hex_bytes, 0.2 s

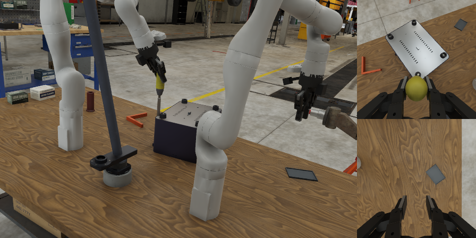R 474 336 1071, 0 100 0, 72 0 69, 40. L -46 293 1259, 43 87 26, 52 0 -85, 34. Camera 627, 3 35 94, 100 -10 0

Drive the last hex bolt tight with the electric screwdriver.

8008008008008008008757FB7F47FA800800800FE8
